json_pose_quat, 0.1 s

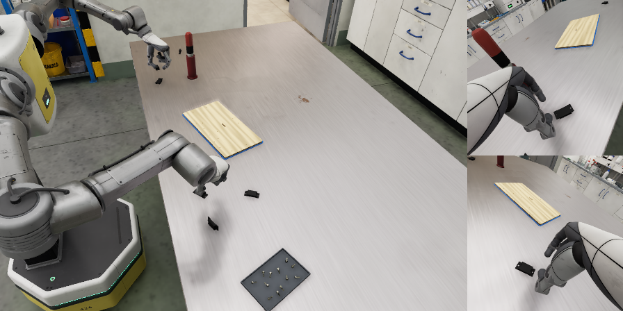R 539 -395 56, -13 17 -98, 77 63 0, 15, tips 16 29 122, 17 73 124, 7 47 80, -10 43 71. L 513 351 57, -10 -18 -98, -86 51 -1, 15, tips 16 -29 122, 17 -73 124, 7 -47 80, -11 -44 71. Base. Camera 406 -1070 794, 22 70 -67, 95 -30 0
{"right": {"position": [0.539, -0.395, 0.056], "rotation": [0.096, -0.425, -0.899, -0.047], "gripper": 0.015, "thumb": [0.016, 0.029, 0.122], "index": [0.017, 0.073, 0.124], "middle": [0.007, 0.047, 0.080], "ring": [-0.010, 0.043, 0.071]}, "left": {"position": [0.513, 0.351, 0.057], "rotation": [0.089, 0.491, -0.865, 0.054], "gripper": 0.015, "thumb": [0.016, -0.029, 0.122], "index": [0.017, -0.073, 0.124], "middle": [0.007, -0.047, 0.080], "ring": [-0.011, -0.044, 0.071]}, "base": [0.000, 0.000, 0.000]}

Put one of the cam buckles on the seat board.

{"right": {"position": [0.538, -0.393, 0.053], "rotation": [0.096, -0.426, -0.898, -0.048]}, "left": {"gripper": 0.016, "thumb": [0.015, -0.028, 0.123], "middle": [0.007, -0.047, 0.081]}}
